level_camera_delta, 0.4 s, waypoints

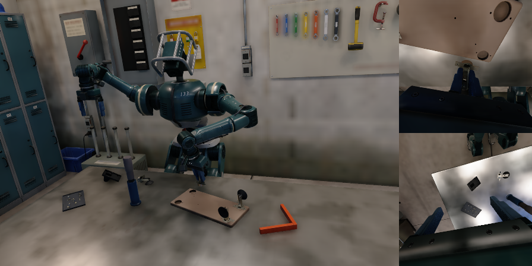R -564 322 1399, 0 100 0, 93 0 -36, 110. L -53 592 1135, 19 95 24, -78 0 63, 14. Base. Camera 677, -3 32 95, 100 10 0

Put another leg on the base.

R500500500 L500500500500500500486 B500470499
